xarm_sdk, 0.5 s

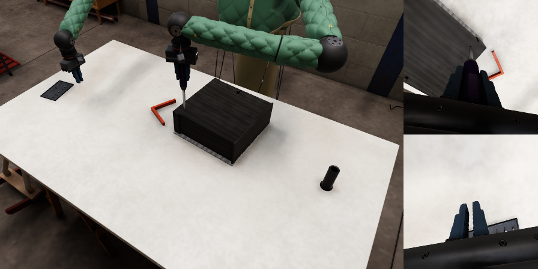R 780 -572 853, 2 9 -100, 100 9 3, 9. L 723 29 1061, 0 0 -100, 37 -93 0, 27. Base. Camera 1524 628 1758, -59 -38 -71, -54 84 0
right.set_servo_cartesian([780.3, -572.4, 853.0, 178.2, -4.8, 95.4])
right.set_gripper_position(67)
left.set_servo_cartesian([722.6, 29.0, 1061.4, -180.0, 0.1, 21.6])
left.set_gripper_position(211)
base.move(0.0, 0.0, 0.0)

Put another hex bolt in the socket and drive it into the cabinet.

right.set_servo_cartesian([813.1, -685.0, 819.8, 179.7, 12.7, 97.1])
right.set_gripper_position(72)
left.set_servo_cartesian([721.7, 29.1, 1060.7, -180.0, 0.2, 21.6])
left.set_gripper_position(135)
